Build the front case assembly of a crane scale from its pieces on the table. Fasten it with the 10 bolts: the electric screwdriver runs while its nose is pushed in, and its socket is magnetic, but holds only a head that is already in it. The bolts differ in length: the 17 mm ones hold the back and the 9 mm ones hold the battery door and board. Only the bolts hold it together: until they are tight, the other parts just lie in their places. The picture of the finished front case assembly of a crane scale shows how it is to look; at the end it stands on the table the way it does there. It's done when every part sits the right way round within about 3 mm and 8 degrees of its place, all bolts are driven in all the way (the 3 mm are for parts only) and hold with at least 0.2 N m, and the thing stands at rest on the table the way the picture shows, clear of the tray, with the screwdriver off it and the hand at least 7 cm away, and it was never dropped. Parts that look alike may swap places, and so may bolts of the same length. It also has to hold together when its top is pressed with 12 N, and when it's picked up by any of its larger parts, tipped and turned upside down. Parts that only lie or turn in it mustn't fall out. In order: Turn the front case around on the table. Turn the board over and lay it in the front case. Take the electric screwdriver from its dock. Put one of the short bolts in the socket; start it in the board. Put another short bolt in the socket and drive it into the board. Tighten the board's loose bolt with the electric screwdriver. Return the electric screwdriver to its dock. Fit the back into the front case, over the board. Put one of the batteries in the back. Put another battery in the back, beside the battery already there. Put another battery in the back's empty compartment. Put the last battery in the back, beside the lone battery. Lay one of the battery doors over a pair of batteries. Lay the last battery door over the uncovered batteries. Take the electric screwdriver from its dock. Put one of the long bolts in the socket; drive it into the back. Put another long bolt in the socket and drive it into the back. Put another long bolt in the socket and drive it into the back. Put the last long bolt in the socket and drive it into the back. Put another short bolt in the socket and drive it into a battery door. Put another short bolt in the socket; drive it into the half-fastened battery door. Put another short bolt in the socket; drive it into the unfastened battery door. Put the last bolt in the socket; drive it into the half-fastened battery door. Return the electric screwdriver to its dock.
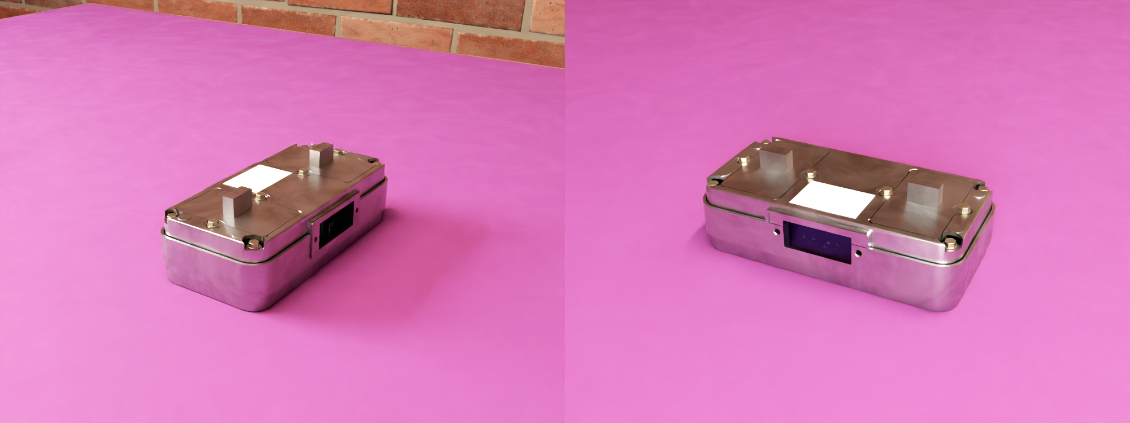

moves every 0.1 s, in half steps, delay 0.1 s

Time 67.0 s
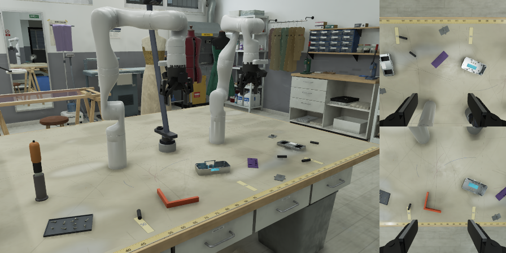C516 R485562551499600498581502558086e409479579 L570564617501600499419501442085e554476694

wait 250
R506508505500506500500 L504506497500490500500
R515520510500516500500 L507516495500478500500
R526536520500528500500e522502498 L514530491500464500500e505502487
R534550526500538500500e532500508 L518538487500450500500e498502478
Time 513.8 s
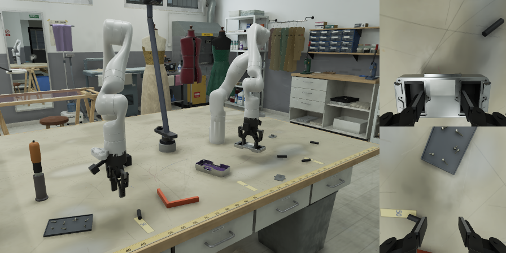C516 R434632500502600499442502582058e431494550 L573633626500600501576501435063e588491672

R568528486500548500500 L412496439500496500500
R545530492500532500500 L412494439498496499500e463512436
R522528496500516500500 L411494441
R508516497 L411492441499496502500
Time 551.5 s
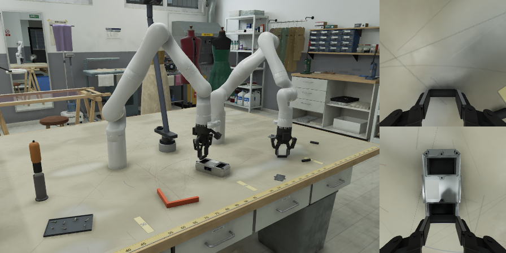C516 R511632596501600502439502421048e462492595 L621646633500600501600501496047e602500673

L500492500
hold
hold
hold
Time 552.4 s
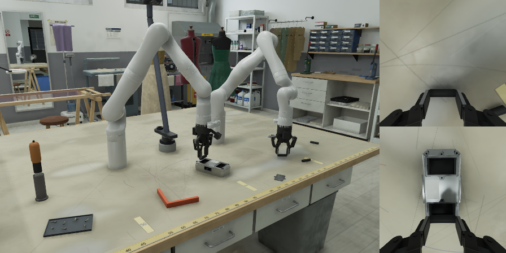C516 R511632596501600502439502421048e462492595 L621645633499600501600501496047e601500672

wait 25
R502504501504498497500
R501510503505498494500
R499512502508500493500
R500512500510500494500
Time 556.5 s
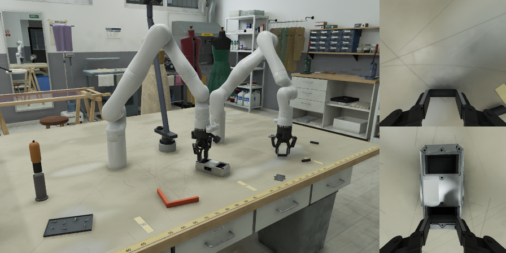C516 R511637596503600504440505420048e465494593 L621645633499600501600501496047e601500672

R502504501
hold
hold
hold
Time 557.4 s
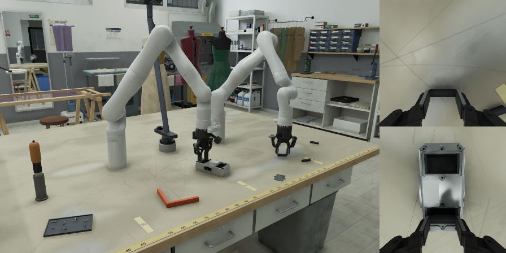C516 R511638596501600502440502420048e466495596 L621645633499600501600501496047e601500672

hold
R500500500500500500515
R500500500500500500511
hold
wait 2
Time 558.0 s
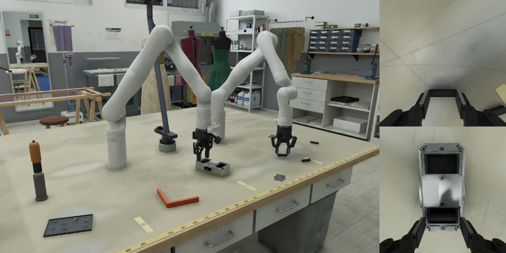C516 R511638596501600502440502420058e466495596 L621645633499600501600501496047e601500672

hold
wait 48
R500496500 L500496500
R500482500 L500482500
R495464497501500503500 L496466498500498500500
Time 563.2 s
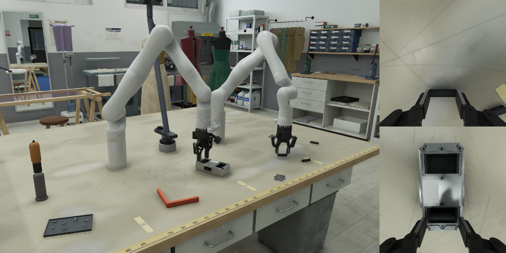C516 R511636596500600502440502420059e465494596 L621644633499600501600501496047e600499673

R482446491506500510500 L481454493500494500500
R465446480515500519500 L461456484500490500500
R449464469523500530500 L444470478500486500500
R433488463530502538500 L433490477502484501500
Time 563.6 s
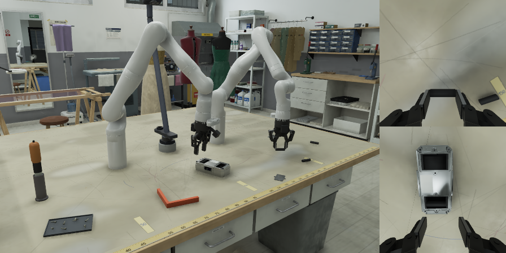C516 R504626592488599511440502420059e460492589 L613635630500600501600500503047e592493674

R427496462533502542500 L430498475500482500500
R425496461532500543500 L429498472500482500500
R424496460533500544500 L427496471500482500500
R417498455535502545500 L419496469499480502500
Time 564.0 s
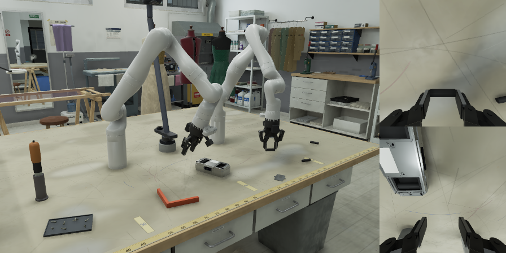C516 R489624584460586533439501421059e468502573 L598635624499600501599500517047e583490667

R409496449535502545500 L411496467499476502500
R406496447533500542500 L407496466500476500500
R406496447528500537500 L407496467500476500500
R406498447523500530500 L405496466500476500500
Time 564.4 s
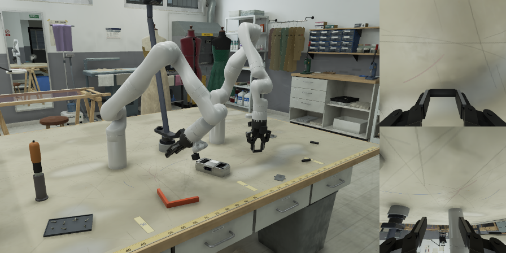C516 R470623573439561550438502422059e473515556 L578634617499600501594501535047e571488660

R407498445518500525500 L407496467500476500500
R405498444514500521500 L405498466500476500500
R407496445511500517500 L406496465500476500500
R409494446508500511500 L404494464500476500500
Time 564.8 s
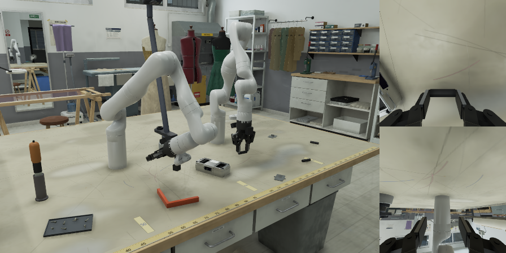C516 R453622562432547556437501422059e470521547 L560633611499600500587501549047e561488656

R409494446505500507500 L405496466500476500500
R409496446 L405496466499476502500
R411498445501500503500 L405496466499476502500
R411496445 L407496466500476500500
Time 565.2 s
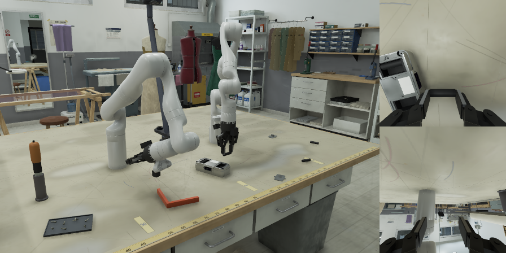C516 R431621549430542559436501423059e460522536 L537632602498600500575502566047e546489649

R410496444 L409498467500476500500
R410496442 L415500468500478500500
R412496443 L426502473500482500500
R412494443 L448506482500488500500
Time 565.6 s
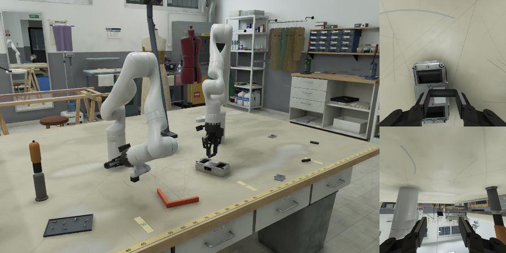C516 R414620538430541559436501423059e452521531 L521632596498600500564501577047e536491646

R412494443499500502500 L470512489500492500500
R412496443 L488510494
R411496445500500500500
R410496444
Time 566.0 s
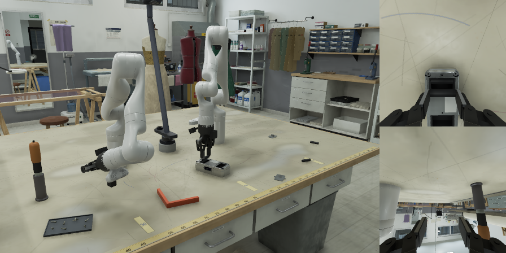C516 R392619525431541559435501424059e438522523 L515634594499600500560501580047e531493643

R410496444
R410496447 L500500500
R410496451497500501500
R413498464
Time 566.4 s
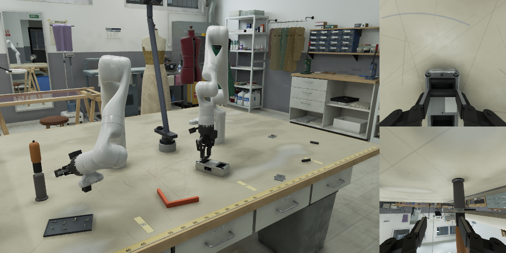C516 R373618513431541560435501424059e427525518 L515634594498600500560501580047e531493643

R421498479500500500500
R440500498
R464502513
R485500512
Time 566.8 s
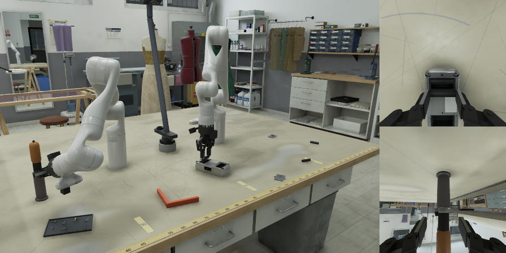C516 R359618512432541560434501424059e420525516 L515634594498600500560501580047e531493643

R495500506
hold
hold
hold
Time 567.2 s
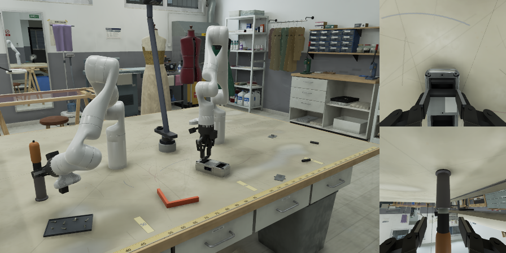C516 R359618513431541560435501424059e420525517 L515634594498600500560501580047e531493643

hold
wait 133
L500502500496498503500
L498508499492498507500
L500512500489498508500
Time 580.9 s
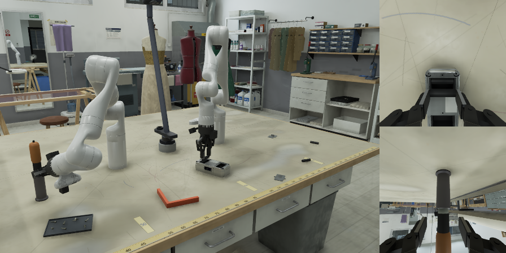C516 R359618513431541560435501424059e420525517 L515634594498600499560502580047e531493643

L500510500490500506500
L502508501493500505500
L503506499
L500506500
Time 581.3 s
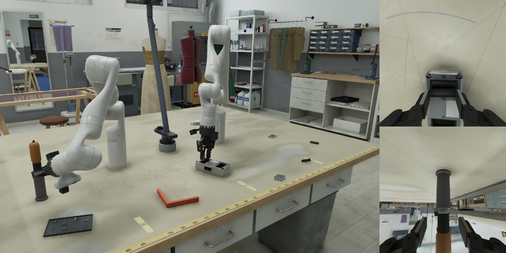C516 R359618513431541560435501424059e420525517 L515636594493599492559511580047e534492644

hold
L499502502
L503500504
L503502504503500499500
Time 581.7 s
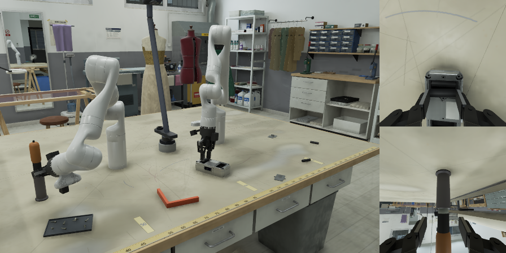C516 R359618513431541560435501424059e420525517 L515637594493599492559511580047e534492643

L501504498505500496500
L499506497508500493500
L498504499508500493500
L501502498505500494500
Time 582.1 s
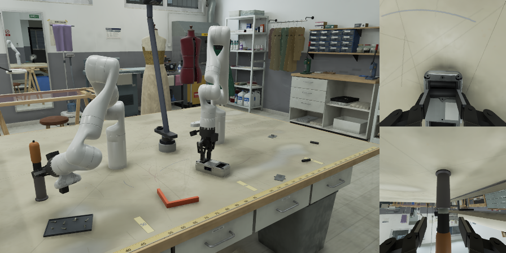C516 R359618513431542560435501424059e420525517 L515638594496600496559506581047e531494641

L500504500505500496500
L500504500504500497500
hold
hold
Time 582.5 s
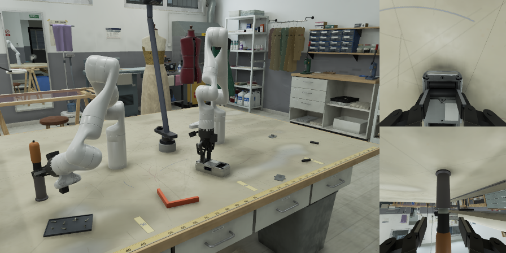C516 R359618513431542560435501424059e420525517 L515639594498600499559502581047e530495640

hold
hold
Le487500503
hold
hold
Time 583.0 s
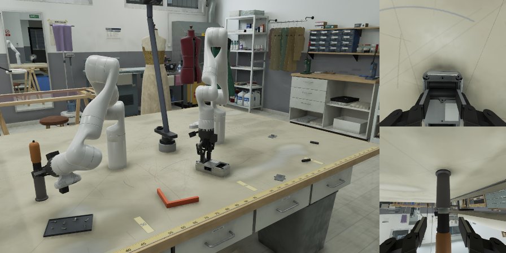C516 R359618513431542560435501424059e420525517 L515639594498600499559502581047e528495640

hold
L500498500500500500514
L500500500500500500511
L500500500
hold
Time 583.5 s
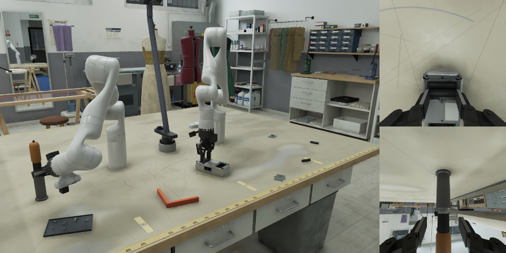C516 R359618513431541560435501424059e420525517 L515638594498600499559502581055e528495640

hold
hold
hold
hold
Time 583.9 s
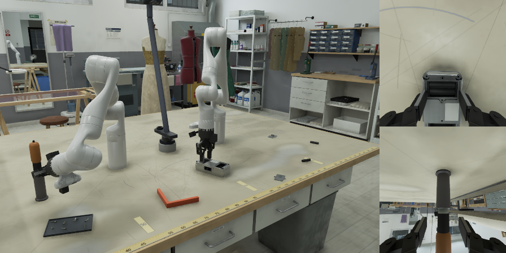C516 R359618513431541560435501424059e420525517 L515639594498600499559502581059e528495640

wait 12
L500496500
L500482500
L503466499
L515450501500502500500
L535450507500504500500
